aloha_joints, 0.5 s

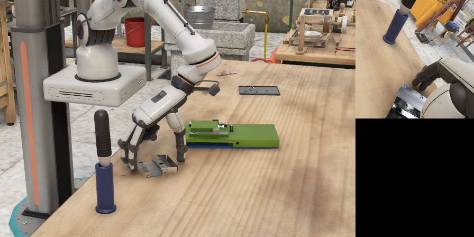R joints 43 55 57 -65 92 83, 486 -582 788, 0 0 -100, -79 -62 0, 112, tips 22 0 177, 34 133 178, 9 133 178, -14 57 94, -30 56 85. Torso joints 412. Base. Camera 951 -1918 1415, -27 90 -34, 96 29 0
[0.750, 0.963, 1.001, -1.135, 1.611, 1.452, 0.82, 0.022, 0.000, 0.177, 0.034, 0.133, 0.178, 0.009, 0.133, 0.178, -0.014, 0.057, 0.094, -0.030, 0.056, 0.085, 0.412, 0.000, 0.000, 0.000]

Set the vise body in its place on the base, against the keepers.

[0.751, 0.971, 1.004, -1.132, 1.599, 1.463, 0.82, 0.022, 0.000, 0.177, 0.034, 0.133, 0.178, 0.009, 0.133, 0.178, -0.014, 0.057, 0.095, -0.030, 0.056, 0.085, 0.412, 0.000, 0.000, 0.000]
